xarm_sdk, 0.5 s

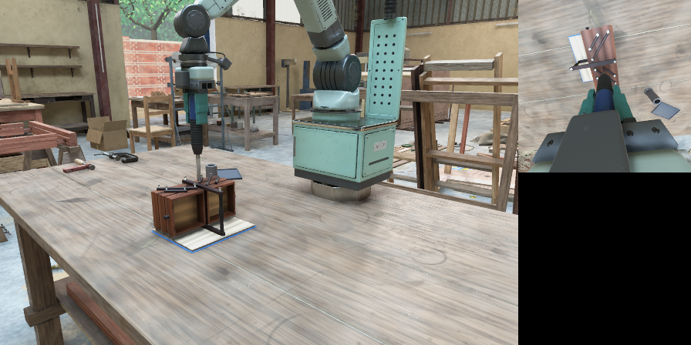R 480 -112 278, 0 0 -100, 2 -100 0, 31. Camera 1030 668 389, -68 -69 -26, -71 70 -1
arm.set_servo_cartesian([480.5, -111.5, 278.3, -179.9, -0.1, 1.3])
arm.set_gripper_position(281)

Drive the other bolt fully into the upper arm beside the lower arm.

arm.set_servo_cartesian([480.4, -111.5, 274.3, -179.9, -0.2, 1.3])
arm.set_gripper_position(3)
